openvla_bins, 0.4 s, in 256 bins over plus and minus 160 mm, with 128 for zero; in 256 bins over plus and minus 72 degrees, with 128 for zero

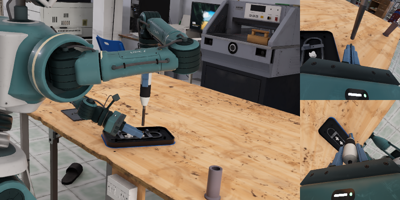R -13 -63 1403, -6 95 29, -15 28 -95, 37. L -38 123 1458, 90 43 -2, -15 27 -95, 2. Base. Camera 592, 6 -96 -28

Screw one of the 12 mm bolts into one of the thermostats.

128 135 128 128 128 128 0 128 128 128 128 128 128 7 128 128 128
